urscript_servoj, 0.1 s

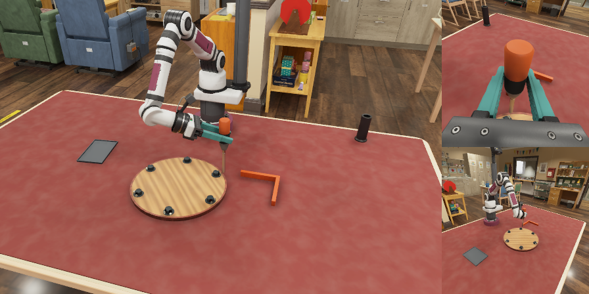R joints 9 46 101 20 105 -6, 323 146 167, -35 86 -37, 93 38 0, 34. Camera 1225 368 724, -81 -22 -54, -27 96 1
servoj([0.1533, 0.8035, 1.7669, 0.3457, 1.8309, -0.0969])
rq_move(145)

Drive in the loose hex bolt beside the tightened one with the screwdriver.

servoj([0.1600, 0.8088, 1.7604, 0.3379, 1.8360, -0.1003])
rq_move(177)
